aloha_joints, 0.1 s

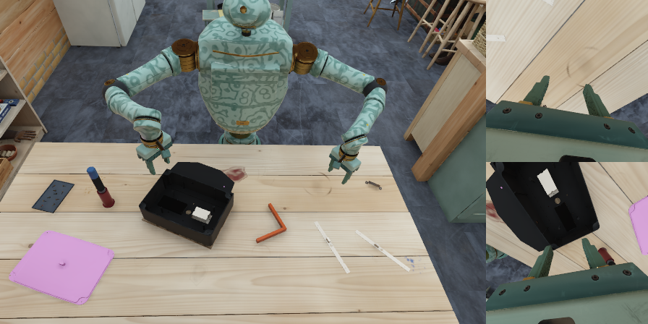R joints 84 54 -65 99 132 -131 39, 497 -309 260, 0 1 -100, 78 -63 0, 56. L joints 71 69 -73 106 111 -102 11, 444 379 143, -1 0 -100, -84 -55 1, 66. Torso joints 320. Base. Camera 1184 -71 1083, -65 5 -76, 3 100 4
[1.235, 1.204, -1.274, 1.844, 1.930, -1.789, 0.187, 0.60, 1.460, 0.938, -1.139, 1.724, 2.297, -2.283, 0.680, 0.51, 0.320, 0.000, 0.000, 0.000]

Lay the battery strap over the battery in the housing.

[1.173, 1.288, -1.257, 1.780, 1.904, -1.696, 0.101, 0.56, 1.461, 0.937, -1.140, 1.723, 2.298, -2.285, 0.679, 0.51, 0.320, 0.000, 0.000, 0.000]
